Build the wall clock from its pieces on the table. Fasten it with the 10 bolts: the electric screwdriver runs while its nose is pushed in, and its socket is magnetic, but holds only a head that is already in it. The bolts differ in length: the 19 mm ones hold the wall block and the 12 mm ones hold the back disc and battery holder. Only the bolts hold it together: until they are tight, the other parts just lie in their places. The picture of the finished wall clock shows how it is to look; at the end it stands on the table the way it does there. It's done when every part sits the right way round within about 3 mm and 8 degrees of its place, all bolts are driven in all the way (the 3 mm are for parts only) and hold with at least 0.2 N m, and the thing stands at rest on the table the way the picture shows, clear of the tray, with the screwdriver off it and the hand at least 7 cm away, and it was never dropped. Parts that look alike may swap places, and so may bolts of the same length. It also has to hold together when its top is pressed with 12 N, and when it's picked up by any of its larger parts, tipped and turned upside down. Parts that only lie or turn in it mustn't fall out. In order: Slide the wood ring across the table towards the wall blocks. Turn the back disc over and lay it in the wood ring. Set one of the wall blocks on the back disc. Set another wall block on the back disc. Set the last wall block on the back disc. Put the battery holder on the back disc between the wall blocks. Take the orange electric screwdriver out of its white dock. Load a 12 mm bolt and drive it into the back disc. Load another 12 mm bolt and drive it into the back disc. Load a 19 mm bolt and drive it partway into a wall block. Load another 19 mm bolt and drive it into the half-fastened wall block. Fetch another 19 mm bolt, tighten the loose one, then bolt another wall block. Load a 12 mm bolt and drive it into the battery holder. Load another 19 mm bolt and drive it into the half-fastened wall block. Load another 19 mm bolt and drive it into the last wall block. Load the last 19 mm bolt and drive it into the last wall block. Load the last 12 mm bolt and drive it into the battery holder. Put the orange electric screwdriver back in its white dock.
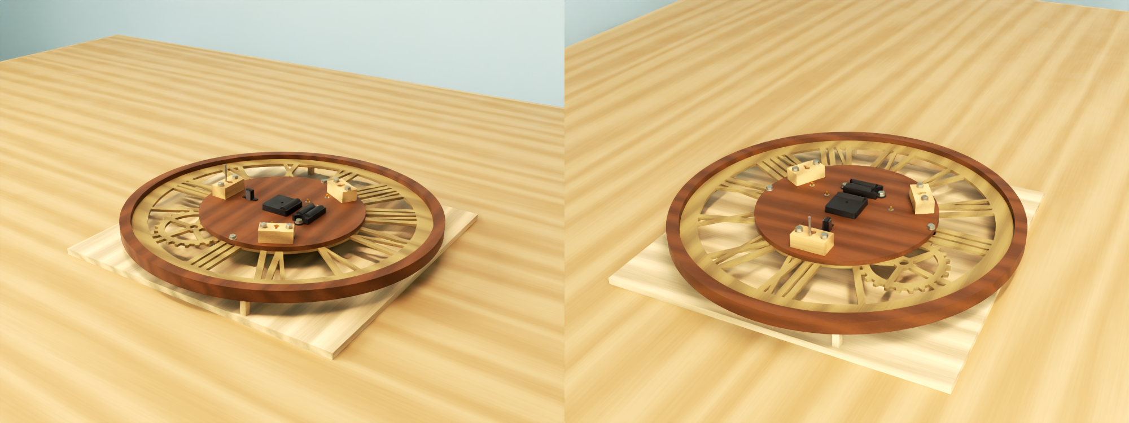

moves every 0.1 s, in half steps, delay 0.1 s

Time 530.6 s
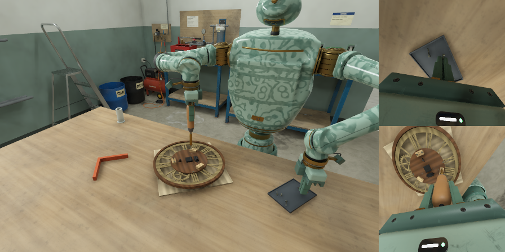C528 R497594437500600500491500600034e464547501 L598638379499600500483500402002e660546385

R505474497 L495482503500516507500
R509470492 L488480503501528512500
R516472484 L478482503501540519500
R523478477 L474486505499550524500
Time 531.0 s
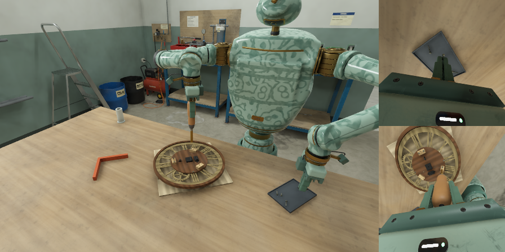C528 R499589435500600500490500600034e464543498 L595634380490600501463498407002e663545386

R528484474 L471488507496554527500
R529490471 L468490507493554529500
R530490470 L468490507491554530500
R533490471 L470490506488554529500
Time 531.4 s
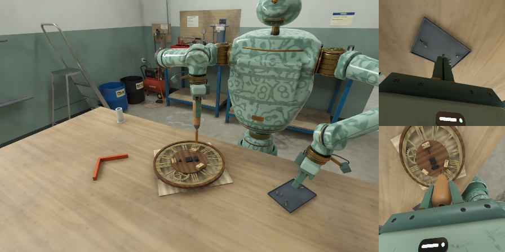C528 R505587429500600500491500600034e467541490 L588632381471596505431483430002e668547387

R535488469 L472490504484554530500
R535488469 L470490506482552531500e513508506
R533488471 L467488505481550532500
R532490469 L470488506478550532500
